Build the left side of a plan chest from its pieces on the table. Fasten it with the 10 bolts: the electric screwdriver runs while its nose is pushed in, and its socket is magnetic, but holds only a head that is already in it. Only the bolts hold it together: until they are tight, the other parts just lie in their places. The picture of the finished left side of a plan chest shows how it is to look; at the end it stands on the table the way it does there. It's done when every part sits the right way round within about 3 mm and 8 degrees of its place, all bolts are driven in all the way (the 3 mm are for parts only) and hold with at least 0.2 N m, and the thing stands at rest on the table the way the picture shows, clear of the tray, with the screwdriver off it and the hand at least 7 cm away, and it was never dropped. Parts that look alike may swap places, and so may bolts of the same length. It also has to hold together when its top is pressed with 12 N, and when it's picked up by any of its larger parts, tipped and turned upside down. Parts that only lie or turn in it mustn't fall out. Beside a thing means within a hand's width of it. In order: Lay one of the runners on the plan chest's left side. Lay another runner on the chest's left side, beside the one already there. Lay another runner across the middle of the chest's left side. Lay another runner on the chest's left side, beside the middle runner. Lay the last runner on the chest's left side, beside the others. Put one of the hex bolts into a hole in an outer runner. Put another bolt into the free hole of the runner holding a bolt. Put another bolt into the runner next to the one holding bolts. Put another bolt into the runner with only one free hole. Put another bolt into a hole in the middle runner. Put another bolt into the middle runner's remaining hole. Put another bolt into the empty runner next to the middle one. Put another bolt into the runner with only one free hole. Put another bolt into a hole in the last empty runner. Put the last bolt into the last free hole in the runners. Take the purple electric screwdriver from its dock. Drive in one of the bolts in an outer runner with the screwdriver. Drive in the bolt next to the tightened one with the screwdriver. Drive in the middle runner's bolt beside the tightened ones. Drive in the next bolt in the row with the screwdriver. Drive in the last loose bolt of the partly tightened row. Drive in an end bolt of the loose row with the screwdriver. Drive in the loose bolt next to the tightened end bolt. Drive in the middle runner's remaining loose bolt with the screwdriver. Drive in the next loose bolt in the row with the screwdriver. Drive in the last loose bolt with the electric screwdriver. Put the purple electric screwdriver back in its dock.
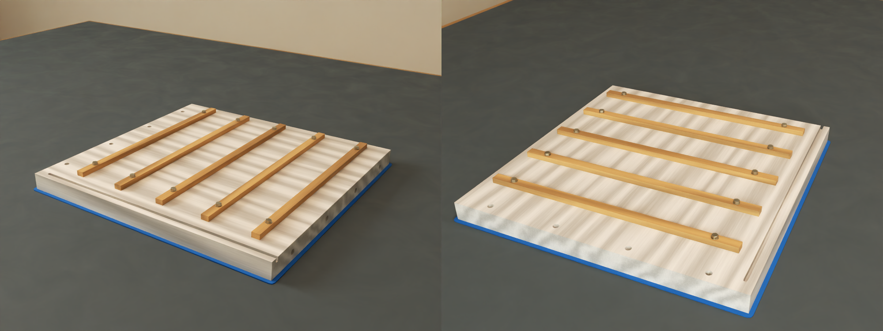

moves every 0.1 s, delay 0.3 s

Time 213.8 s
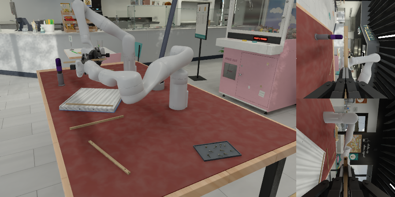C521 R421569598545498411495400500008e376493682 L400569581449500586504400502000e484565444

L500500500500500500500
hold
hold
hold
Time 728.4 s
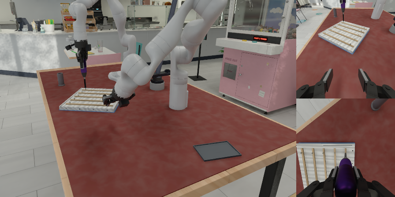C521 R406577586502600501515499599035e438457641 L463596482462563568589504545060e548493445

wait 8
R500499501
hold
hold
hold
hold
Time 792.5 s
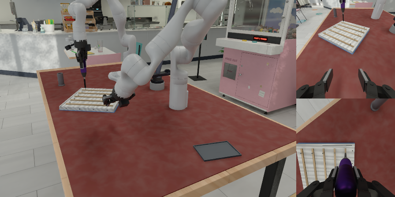C521 R405577585502600502515497599035e439457639 L463596482462563568589504545060e548493445

R500505500
R500505500
R500505500
R500504500
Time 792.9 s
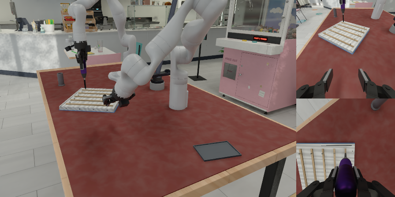C521 R405579585503600503515497599035e438458638 L463596482462563568589504545060e548493445

R500505500
R500505500
R500506500
hold
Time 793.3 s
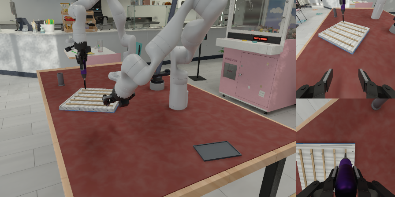C521 R405580585503600503515497599035e438458638 L463596482462563568589504545060e548493445

R501506501
hold
hold
R500506500
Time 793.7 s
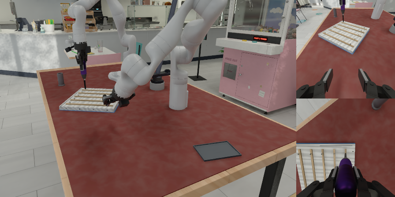C521 R405580585503600503515497599035e438458637 L463596482462563568589504545060e548493445

hold
hold
hold
R501506501
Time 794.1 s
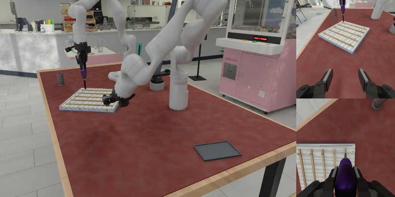C521 R405580585503600503515497599035e438458637 L463596482462563568589504545060e548493445

hold
hold
R500506500
hold
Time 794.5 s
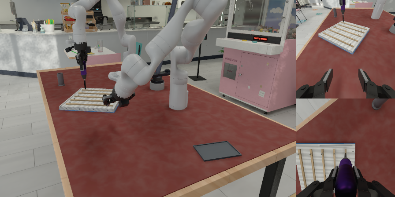C521 R405580585502600503515497599035e438458637 L463596482462563568589504545060e548493445

R500507500
hold
hold
R501506501
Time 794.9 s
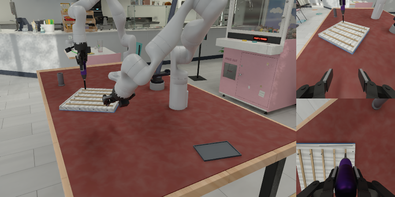C521 R405581585503600503515497599035e438458637 L463596482462563568589504545060e548493445

hold
hold
R500506500
hold
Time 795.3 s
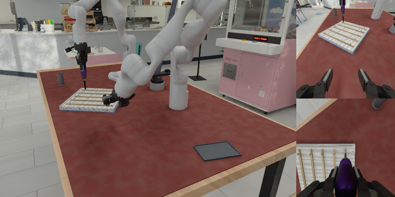C521 R405581585502600503515497599035e438458637 L463596482462563568589504545060e548493445

hold
hold
R501507501
hold
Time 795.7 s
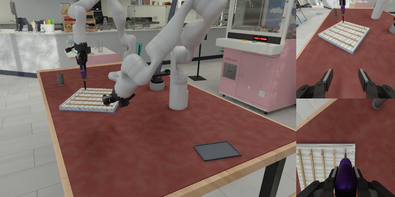C521 R405581585503600503515497599035e438458637 L463596482462563568589504545060e548493445

hold
R500506500
hold
hold
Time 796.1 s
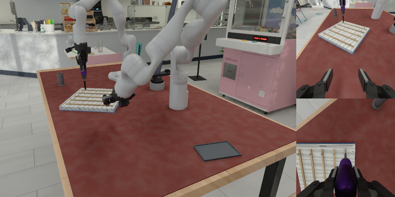C521 R405581585502600503515497599035e438458637 L463596482462563568589504545060e548493445

hold
R501507501
hold
hold
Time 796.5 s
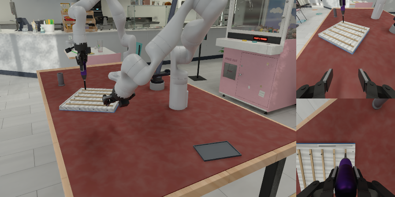C521 R405581585503600503515497599035e438458637 L463596482462563568589504545060e548493445

R500506500
hold
hold
hold
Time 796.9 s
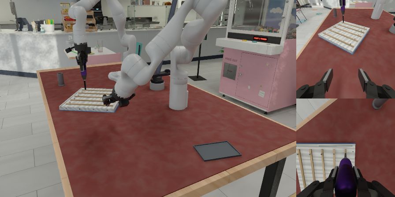C521 R405581585502600503514497599035e438458637 L463596482462563568589504545060e548493445

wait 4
R500504500
R501500500
R501497500
R501496500
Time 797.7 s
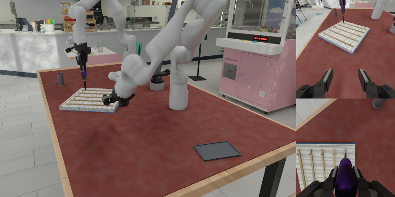C521 R405581585502600503515497599035e438458637 L463596482462563568589504545060e548493445

R500495500
R500493500
R500490500
R499491500
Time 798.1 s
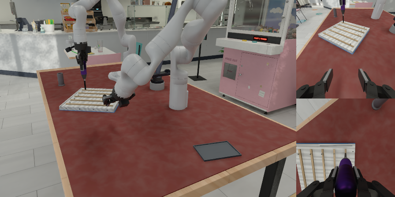C521 R405580585502600502515497599035e439458638 L463596482462563568589504545060e548493445

R499492500
R499492499
R500492492
R500492480
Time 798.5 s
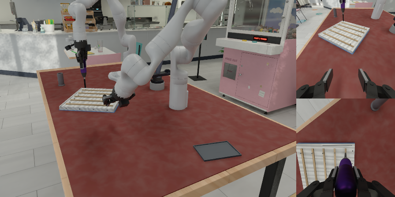C521 R405577585502600503515497599035e439457639 L463596482462563568589504545060e548493445

R501494472
R500499470
R500502475
R501503484
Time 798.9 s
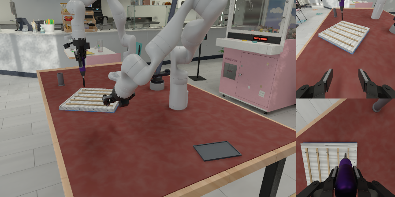C521 R405574578502600503515497599035e439459635 L463596482462563568589504545060e548493445

R501502493499500500500
hold
hold
hold
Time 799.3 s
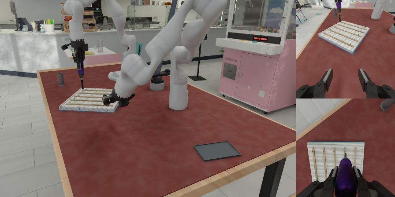C521 R405575571502600503515497599035e437462630 L463596482462563568589504545060e548493445

hold
hold
hold
hold
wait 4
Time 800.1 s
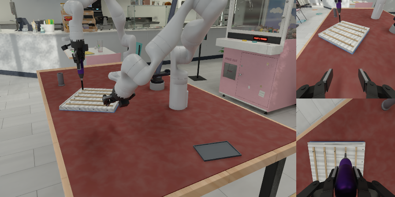C521 R405575571503600502515497599035e437462630 L463596482462563568589504545060e548493445

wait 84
R498500501
R496501502
R495504503499500500500
R496505502
R498504501
hold
R500500500
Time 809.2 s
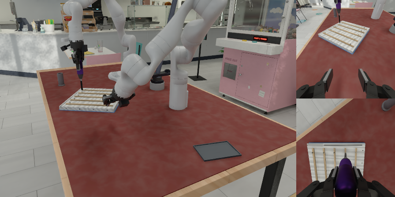C521 R404577572503600501515498599035e436462630 L463596482462563568589504545060e548493445

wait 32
R501499500
R502499499501500501500
hold
hold
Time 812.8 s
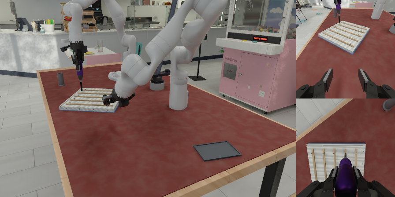C521 R403578572503600501515498599035e436462630 L463596482462563568589504545060e548493445

hold
hold
hold
hold
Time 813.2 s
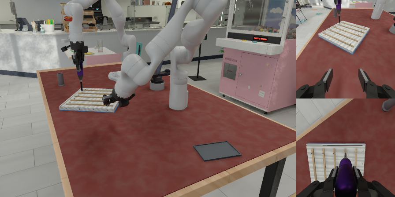C521 R404578572502600502515498599035e437462630 L463596482462563568589504545060e548493445

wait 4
R500500500
R500502500
R500505500
R500506500
R500506499
R500508500
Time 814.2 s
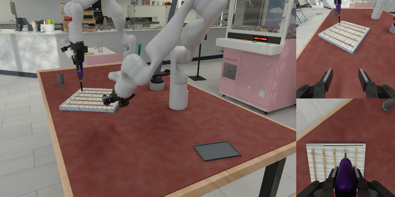C521 R404578572502600502515498599035e437462629 L463596482462563568589504545060e548493445

hold
R501506501
R501507501
hold
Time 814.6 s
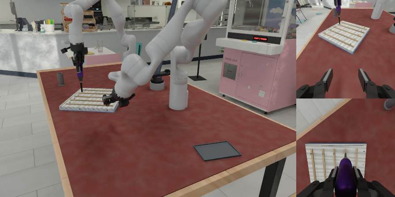C521 R404580571502600502515498599035e436463629 L463596482462563568589504545060e548493445

R500507501
R500508501
hold
hold
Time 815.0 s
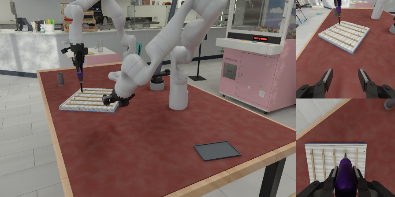C521 R404580571502600502515498599035e436463629 L463596482462563568589504545060e548493445

R501508501
hold
hold
R500508501
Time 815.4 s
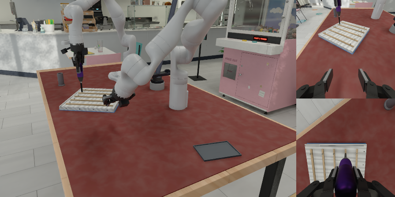C521 R404580571502600502515498599035e436463628 L463596482462563568589504545060e548493445

hold
R500508501
R501509501
hold
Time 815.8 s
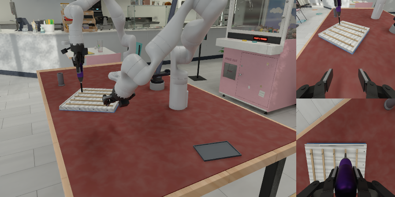C521 R404580571502600502515497599035e436463628 L463596482462563568589504545060e548493445

R501508501
hold
hold
R500508501
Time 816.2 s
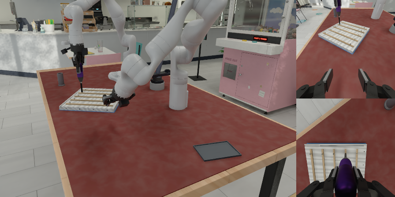C521 R404581571502600502515497599035e436463628 L463596482462563568589504545060e548493445

hold
R500508501
hold
R501509501
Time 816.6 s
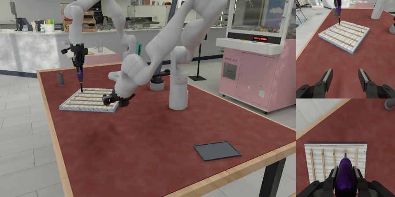C521 R404581571502600502515498599035e436463628 L463596482462563568589504545060e548493445

hold
hold
hold
hold
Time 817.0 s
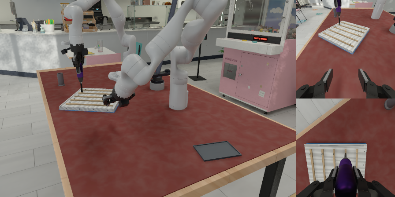C521 R404581571502600502515497599035e436463628 L463596482462563568589504545060e548493445

hold
hold
hold
hold
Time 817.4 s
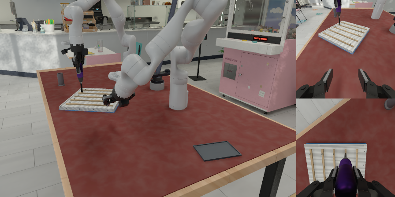C521 R404581571502600502515497599035e436463628 L463596482462563568589504545060e548493445

hold
R500508501
hold
R500509501
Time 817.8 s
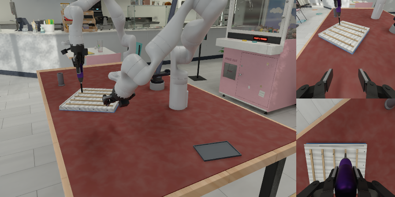C521 R404581571502600502515497599035e436463628 L463596482462563568589504545060e548493445

hold
R501508501
hold
hold
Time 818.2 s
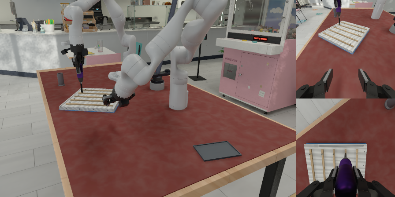C521 R404581571502600502515497599035e436463628 L463596482462563568589504545060e548493445

hold
hold
hold
Re502502495
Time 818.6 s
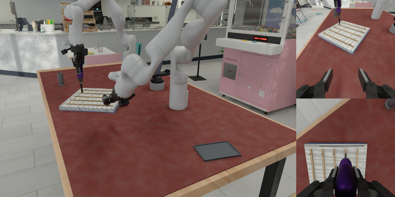C521 R404581571502600502515498599035e436463628 L463596482462563568589504545060e548493445

R501509501
R501509501
hold
hold
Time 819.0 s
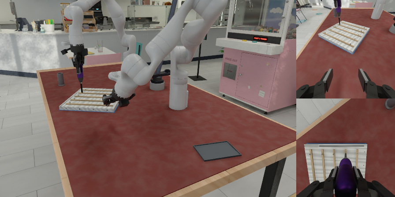C521 R404581571502600502515498599035e437463628 L463596482462563568589504545060e548493445

hold
hold
R501507501
R500503502
R500500502
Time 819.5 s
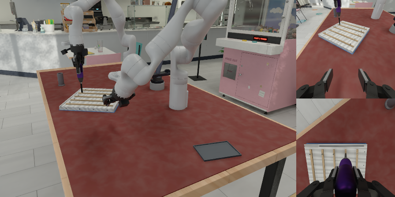C521 R404581571502600502515498599035e437463627 L463596482462563568589504545060e548493445

R500498502
R501498501
R501496501
R500493501
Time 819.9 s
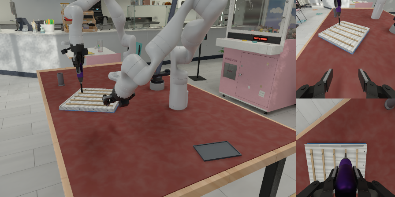C521 R404581571502600502515498599035e437463628 L463596482462563568589504545060e548493445

R500490500
R500488499
R500490498
R500491493
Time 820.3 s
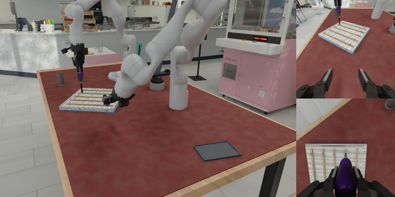C521 R404579572502600501515498599035e437462629 L463596482462563568589504545060e548493445

R500492482
R501495473501500499500
R501498471
R499500475
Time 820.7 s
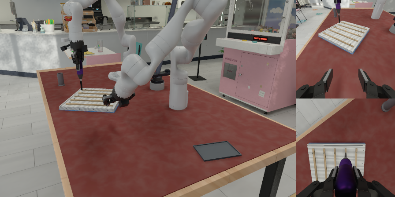C521 R404575569502600502515498599035e438463628 L463596482462563568589504545060e548493445

R500503483
R501503492
hold
hold
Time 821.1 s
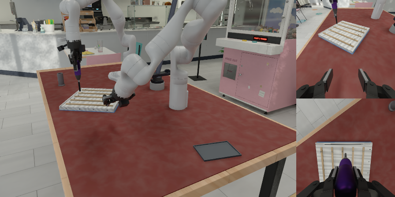C521 R404575559503600503515496599035e436468621 L463596482462563568589504545060e548493445

hold
hold
hold
hold
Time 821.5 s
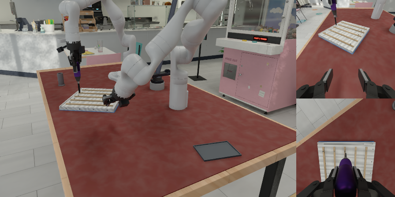C521 R404576557502600503515497599035e436469619 L463596482462563568589504545060e548493445

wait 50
R499499499
R497500498
R496502498499500501500
R495504499
R497503499
R498502499
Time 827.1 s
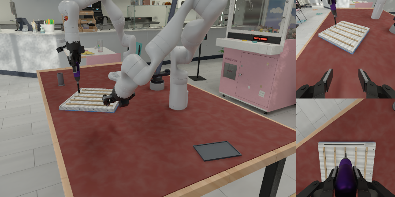C521 R403576557502600502515497599035e435469619 L463596482462563568589504545060e548493445

hold
R501500500
hold
hold
